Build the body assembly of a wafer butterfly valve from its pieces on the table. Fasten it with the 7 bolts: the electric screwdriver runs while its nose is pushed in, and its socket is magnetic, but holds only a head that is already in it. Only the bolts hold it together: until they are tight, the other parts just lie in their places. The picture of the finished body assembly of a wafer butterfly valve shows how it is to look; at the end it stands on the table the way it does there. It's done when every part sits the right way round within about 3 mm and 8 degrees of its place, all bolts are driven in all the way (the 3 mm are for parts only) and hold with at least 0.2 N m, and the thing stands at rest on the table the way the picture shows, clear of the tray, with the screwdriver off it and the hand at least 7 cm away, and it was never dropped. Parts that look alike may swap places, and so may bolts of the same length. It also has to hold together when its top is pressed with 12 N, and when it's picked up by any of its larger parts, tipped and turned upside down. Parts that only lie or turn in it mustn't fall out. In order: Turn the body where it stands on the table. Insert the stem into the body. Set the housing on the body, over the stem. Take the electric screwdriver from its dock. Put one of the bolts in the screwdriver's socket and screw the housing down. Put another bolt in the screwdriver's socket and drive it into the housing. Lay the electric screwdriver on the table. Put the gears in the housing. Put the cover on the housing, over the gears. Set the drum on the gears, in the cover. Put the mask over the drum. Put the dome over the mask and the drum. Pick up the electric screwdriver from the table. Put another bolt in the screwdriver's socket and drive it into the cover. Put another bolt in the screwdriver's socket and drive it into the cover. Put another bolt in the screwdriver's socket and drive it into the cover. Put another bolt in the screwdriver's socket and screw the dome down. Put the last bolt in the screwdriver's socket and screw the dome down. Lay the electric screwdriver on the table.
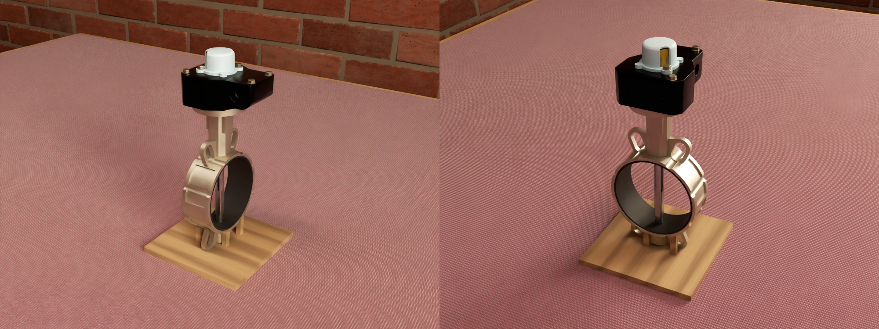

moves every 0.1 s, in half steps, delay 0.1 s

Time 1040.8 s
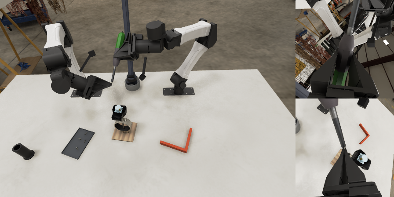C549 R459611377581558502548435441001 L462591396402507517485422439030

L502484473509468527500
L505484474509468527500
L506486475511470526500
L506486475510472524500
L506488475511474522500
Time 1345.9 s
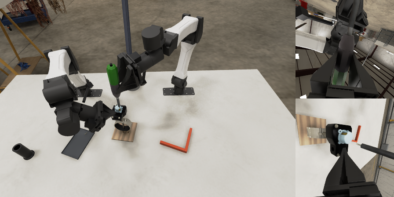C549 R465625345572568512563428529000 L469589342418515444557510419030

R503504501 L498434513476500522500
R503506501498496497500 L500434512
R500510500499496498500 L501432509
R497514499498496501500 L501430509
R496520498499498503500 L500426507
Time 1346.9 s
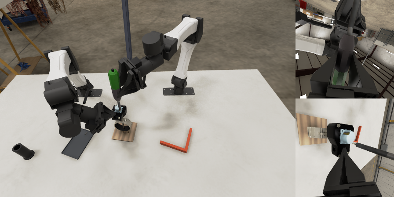C549 R465627345573568512563428529000 L469594342418515444557510419030

R484546493499500514500
R483544491499500517500
R481542492500502519500
hold
hold
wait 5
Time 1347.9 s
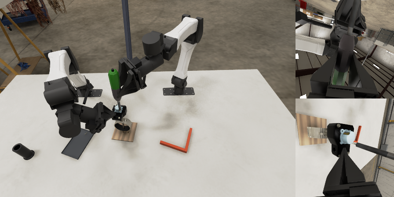C549 R465627345573568512563427528000 L469594342419515444558510419030

hold
hold
hold
hold
hold
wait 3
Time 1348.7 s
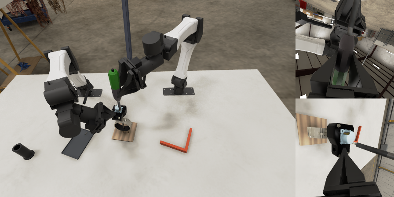C549 R465627345573568512563427528000 L469594342419515444558510419030

hold
hold
hold
hold
hold
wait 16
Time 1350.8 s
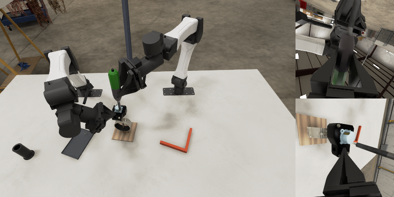C549 R465627345573567512563427528000 L469594342419515444558510419030

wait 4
L496424505
L490430506479504520500
L486434508
L488438507
L490440506481504518500
L491444505
L491444505482504517500
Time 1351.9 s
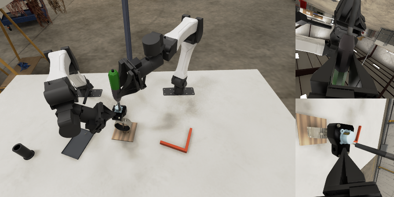C549 R465627345573567512563427528000 L469594342418515444557510419030

L491448505484502516500
L490458503485502514500
L491468505490502511500
L490474503492502510500
L490470503
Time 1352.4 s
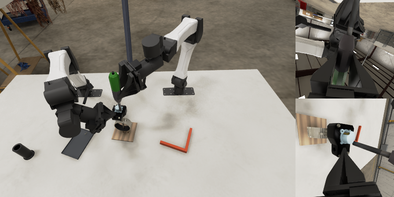C549 R465627345573567512563427528000 L469597342418516445557511419030

hold
hold
hold
hold
hold
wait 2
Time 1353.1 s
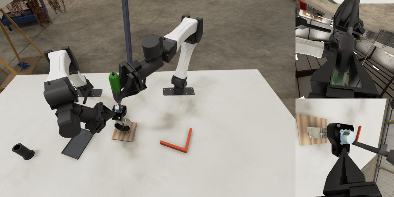C549 R465627345573567512563427528000 L469597342418517445557511419030

hold
hold
hold
hold
hold
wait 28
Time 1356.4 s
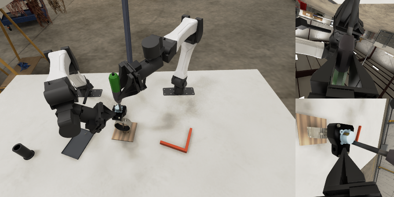C549 R465627345573567512562427528000 L469597342418517445557511419030

hold
L493462504487502510500
L496464509485504509500
L498466513482502509500
L499468514480502505500
L499470517479500503500
L494472517477500500500
L492476519477500497500
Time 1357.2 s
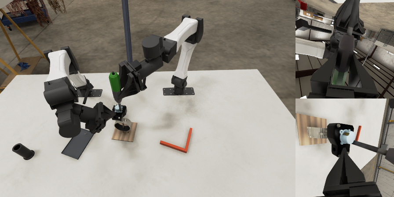C549 R465627345574567512562427527000 L469598343418516445557509418030

L491478517479500496500
L491482517479500496500
L493484516482500497500
L495486515485500498500
L497488514485500498500
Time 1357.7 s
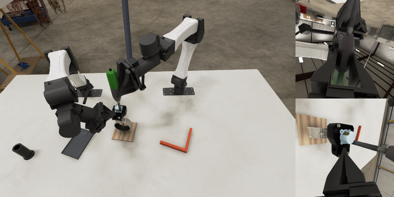C549 R465627345575565510562425524000 L467597345419516443557500418030

hold
L499490510
hold
hold
hold
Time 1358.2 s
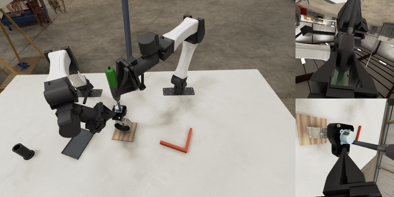C549 R465627345567573515564434539000 L467597346419515443557497418030

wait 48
L498494504496500500500
L498508504501500497500
L499534505507500491500
L502560508512500486500
L506582510518500480500
L509604515524500474500
L513626518531498470500
L518646522537498464500
L524666528543498458500
L529684534548498452500
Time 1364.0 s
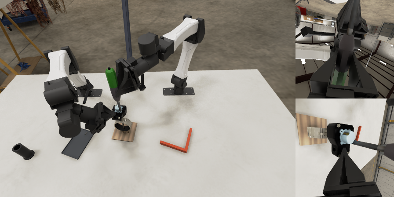C549 R465627345572568512563428529000 L466599346419516443557497418030

L535704540553498448500
L539714542556498446500
L539714542558498445500
L539714542
hold
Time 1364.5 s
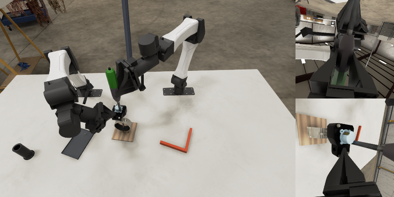C549 R465627345572568512563428529000 L466600347420517443557497418030

hold
hold
hold
L539712542
hold
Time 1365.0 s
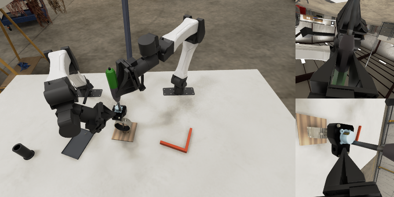C549 R465627345572568512563428529000 L466600347420517443558497418030

hold
hold
hold
hold
hold
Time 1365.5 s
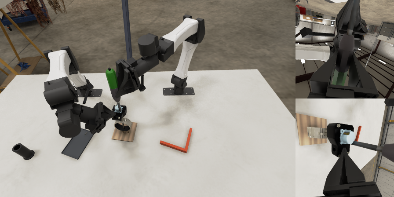C549 R465627345572568512563428529000 L466600346420517443558497418030

L540712544
hold
hold
hold
L540712544
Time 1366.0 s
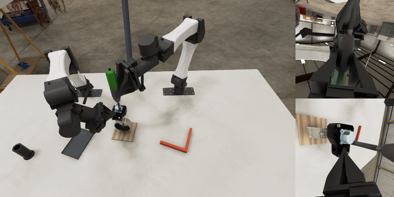C549 R465627345572568512563428529000 L466600346420517443558497418030

hold
hold
L540712544
hold
hold
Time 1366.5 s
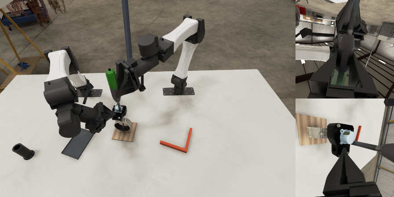C549 R465627345572568512563428529000 L466600346420517443558497418030

L540712544
hold
hold
hold
hold
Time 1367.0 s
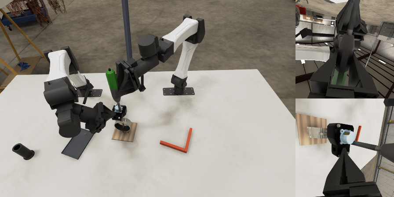C549 R465627345572568512563428529000 L466601346420517443558497418030

hold
hold
hold
hold
hold
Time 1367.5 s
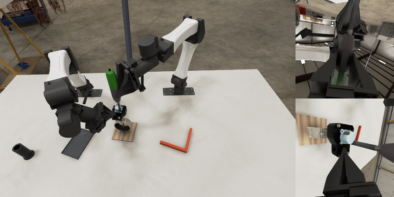C549 R465627345572568512563428529000 L466601346420517443558497418030

hold
hold
L540706544
L540702544559500446500
L540700544
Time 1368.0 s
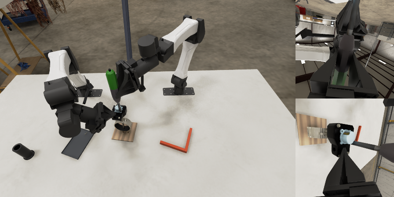C549 R465627345572568512563428529000 L466601346420517443558497418030

L540706544
L540710544
hold
L540710544
hold
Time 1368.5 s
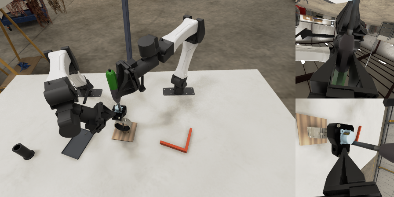C549 R465627345572568512563428529000 L466601346420517443558497418030

hold
hold
hold
hold
L540706544
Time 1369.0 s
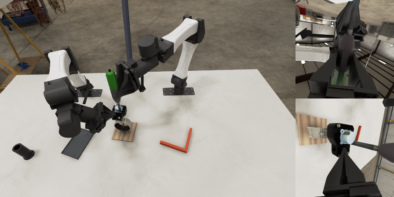C549 R465627345572568512563428529000 L466601346420517443558497418030

L541702545559500446500
L541704545
L540710544
L540712544
L541714545
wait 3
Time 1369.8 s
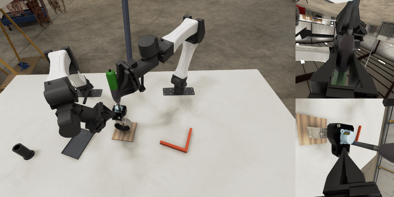C549 R465627345572568512563428529000 L466601346420517442558497419030

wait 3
L540712544559500446500
L534688538553500452500
L527656530545502459500
L522622522537502464500
L515592514529502471500
L510564508522504478500
L505540504516504484500
L501516502508504490500
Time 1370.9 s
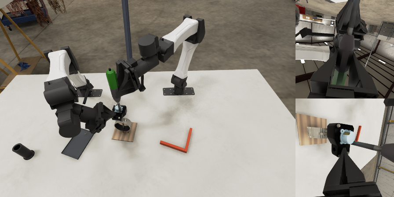C549 R465627345572568512563428529000 L467600346420515442558497419030

L499488498499504498500
L496464498491504505500
L495440499486504511500
L495416499478504518500
L495390499472504524500
L496354500463504531500
L499316503452504540500
L502286508443504548500
L504258511437504554500
L505250513433506556500
hold
L503266512439506550500
L501286509447504543500
L499306505456504536500
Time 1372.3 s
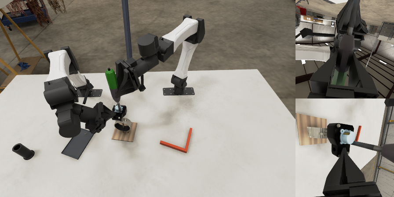C549 R465627345572568512563428529000 L467598345420514442558496419030

L498326504464504529500
L499358503475504520500
L500416504492502507500
L502444503500502500500
L500442500
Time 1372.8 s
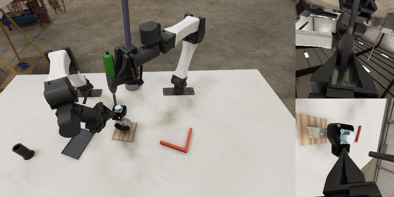C549 R465627345572568512563428529000 L466585346419506442558494419030

L499424498
L499404498487502510500
L500398500
hold
hold
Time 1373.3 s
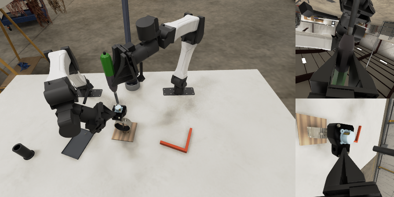C549 R465627345572568512563428529000 L467583346419514443557496418030

hold
hold
hold
hold
hold
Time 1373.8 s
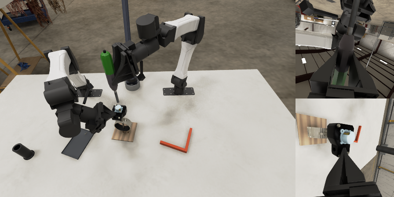C549 R465627345572568512563428529000 L467583346419515443557496418030

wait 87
L496428498
hold
hold
hold
hold
hold
hold
hold
hold
hold
hold
hold
hold
hold
hold
hold
hold
hold
hold
hold
hold
hold
hold
hold
hold
hold
hold
hold
hold
hold
hold
hold
hold
hold
hold
hold
hold
hold
hold
hold
hold
hold
hold
hold
hold
hold
hold
hold
hold
hold
hold
hold
hold
hold
hold
hold
hold
hold
hold
hold
hold
R483538491 L497432495
R481514492503500510500 L503456482488494512500
R478482494506500499500 L512488462495486508500
R471474487505504501500 L519506449499480505500
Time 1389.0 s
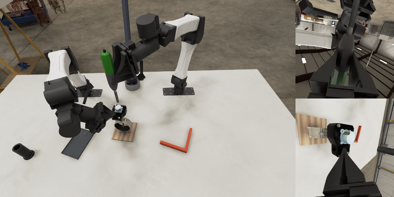C549 R465627345573568512563428528000 L467582346420515443558496418030

R464478479504510507500 L525518441502476503500
R459488474504514514500 L528522441503476501500
R457504470502518520500 L526520442503476501500
R450512467497524525500 L536526439503472498500
R442514465491530528511 L550540431507466496500
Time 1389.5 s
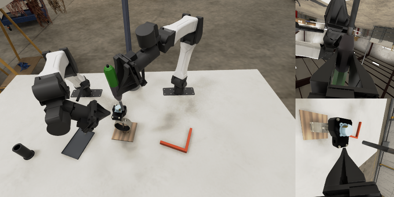C549 R460622342571570507566430527000 L471591338427523436566498425030

R431522467490536534500 L566556423509460492500
R424532471492540537500 L584568422512454488500
R419536478493544539500 L603552434510448489500
R417540482496544540500 L618520453505446492500
R416548487499546540500 L631490473498444497500
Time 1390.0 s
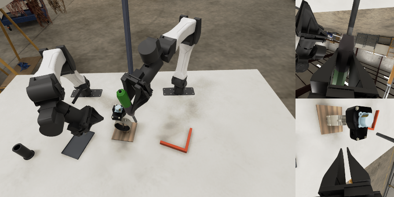C549 R451628339560580498579441516011 L481604329442535427578498438030

R415554490499546540500 L639468487492444498500
R411558495500546542500 L645444509485444502500
R409558500500546542500 L644420530479446503500
R408558506497546541500 L637398546472450507500
R406560510497544541500 L630386558467456511500
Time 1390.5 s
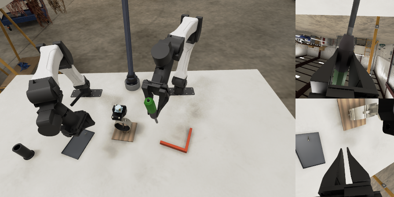C549 R437640340536593492593463492011 L505608329471544415593493465030

R404564515497544541500 L622384567465460512500
R405570517497544541500 L620390575464462514500
R411578516496540540500 L612396582464464514500
R423584516495536535500 L606404588464466514500
R441592510496526528500 L595414585466470513500
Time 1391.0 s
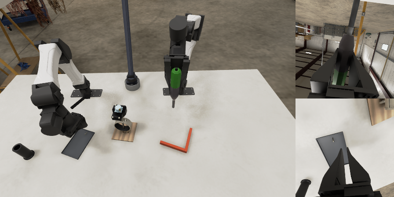C549 R422653347513599492595486471011 L525593342487530406599493484030

R458598504499518522500 L582424579467472515500
R473586498498512513500 L568436567470476513500
R483572491 L552448553475480513500
R488560491499508505500 L540456536478484511500
R491550493 L532462525480488510500
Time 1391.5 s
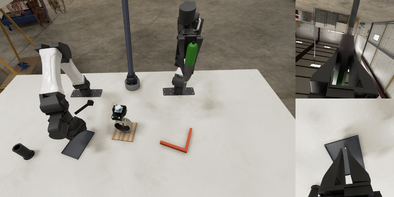C549 R417667350502600494593496465011 L537584356497518402600497496030

R492538495 L523466514
R493528497 L517466509
R496514498498502501500 L508456502482496509500
R501502497497500499500 L502444499477498509500
R503498498 L501440497476500510500
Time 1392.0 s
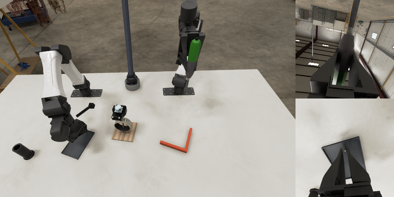C549 R417671349502600493593496464011 L539584359499516401600497499030

hold
R502498499
R500498500499500498500
hold
hold
hold
R502498499
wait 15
R500500500
R499506498497498499500
R498514501497496499500
R499524503500496500500
R500534507503496501500
R499534505
R498534504
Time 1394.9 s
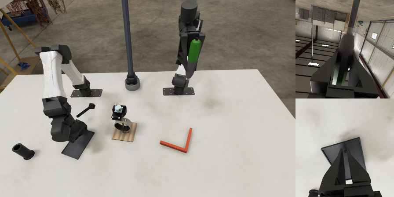C549 R417672350502600492593495464011 L539584359499516401600497499030

R499532505
R499530505
R499526505
R498520504
R498510501502500499500
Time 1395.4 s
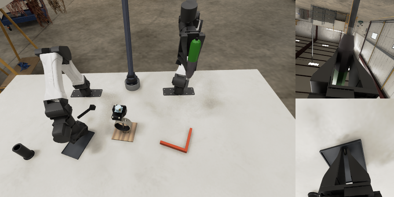C549 R417675350502600492593495465011 L539584359499516401600497499030

R499500498500500500500
hold
R502500499
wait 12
R500502500500500500497
hold
R500502500500500500497
hold
hold
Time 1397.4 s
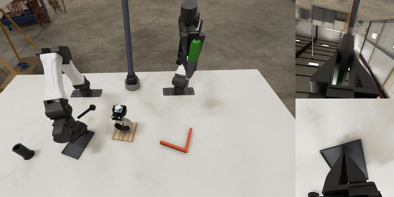C549 R417674350502600492593495465002 L539584359499516401600497499030

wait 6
R497492499500512500500
R495482499499524498500
R494482501501538497500
R493486504501548497500
R492486502501556497500
R495488499500560496500
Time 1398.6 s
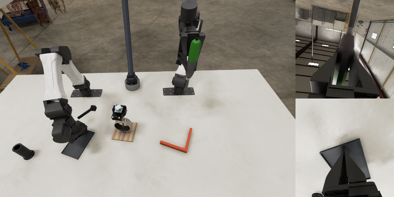C549 R417674349502600493590495456002 L539584359499516401600497499030

R493490492498560497500
R492494484492558498500
R491494482492552498500
R493496488493544500500
R494496490495534499500
